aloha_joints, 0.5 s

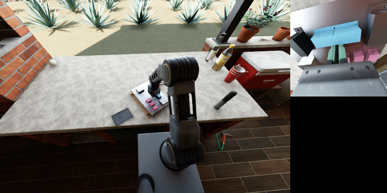R joints -8 35 108 -3 36 69, 498 57 59, 2 -3 -100, -85 -53 0, 6. Torso joints 458. Base. Head -4 54. Camera 13 161 716, 59 -4 -81, -7 -100 0
[-0.142, 0.617, 1.889, -0.052, 0.620, 1.200, 0.06, 0.458, 0.000, 0.000, 0.000, -0.069, 0.943]

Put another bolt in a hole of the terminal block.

[-0.141, 0.628, 1.890, -0.053, 0.607, 1.201, 0.00, 0.458, 0.000, 0.000, 0.000, -0.071, 0.943]
